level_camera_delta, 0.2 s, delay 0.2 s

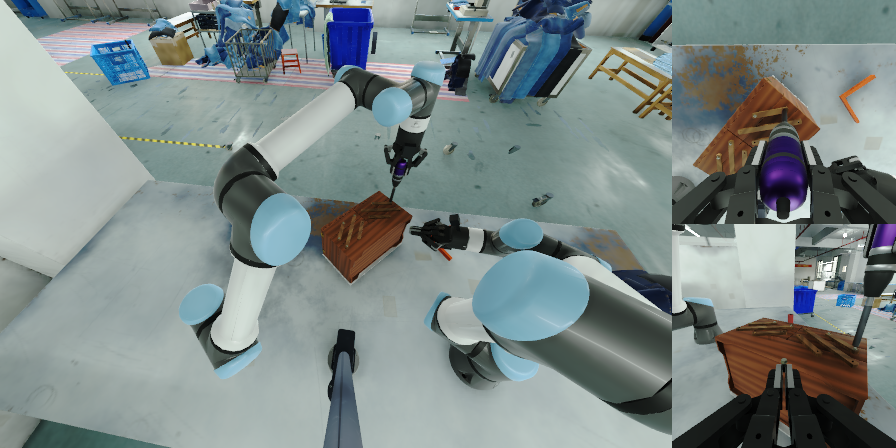R 276 624 442, -94 16 32, 32 0 95, 3. L 214 487 600, -1 100 -1, 99 1 -15, 35. Camera 856, 0 80 60, 100 0 0

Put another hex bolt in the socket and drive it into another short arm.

R500500500 L501471503500500500490
